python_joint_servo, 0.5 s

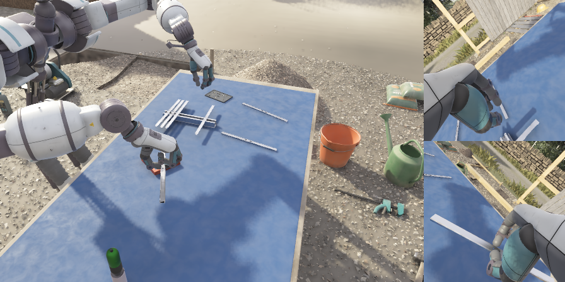R joints 99 69 -78 112 72 -56 23, 710 -306 278, 1 0 -100, 91 41 1, 2, tips 24 41 133, 27 71 135, 9 56 79. L joints 128 75 -111 127 64 -54 45, 622 298 285, 0 0 -100, -97 26 0, 12, tips 21 -42 153, 33 -75 155, 9 -74 154. Torso joints 485. Base. Camera 1091 -1009 968, -24 77 -59, 95 31 2
right.servo_j([1.725, 1.199, -1.359, 1.949, 1.251, -0.979, 0.393])
right.gripper.move(0.002)
right.move_thumb(0.024, 0.041, 0.133)
right.move_index(0.027, 0.071, 0.135)
right.move_middle(0.009, 0.056, 0.079)
left.servo_j([2.225, 1.314, -1.929, 2.209, 1.122, -0.947, 0.788])
left.gripper.move(0.012)
left.move_thumb(0.021, -0.042, 0.153)
left.move_index(0.033, -0.075, 0.155)
left.move_middle(0.009, -0.074, 0.154)
torso.move(0.485)
base.move(0.000, 0.000, 0.000)

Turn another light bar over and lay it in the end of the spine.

right.servo_j([1.777, 1.228, -1.319, 2.065, 1.192, -1.135, 0.630])
right.gripper.move(0.001)
right.move_thumb(0.025, 0.047, 0.131)
right.move_index(0.027, 0.066, 0.133)
left.servo_j([2.227, 1.314, -1.928, 2.210, 1.122, -0.948, 0.788])
left.move_index(0.034, -0.074, 0.155)
left.move_middle(0.009, -0.075, 0.154)
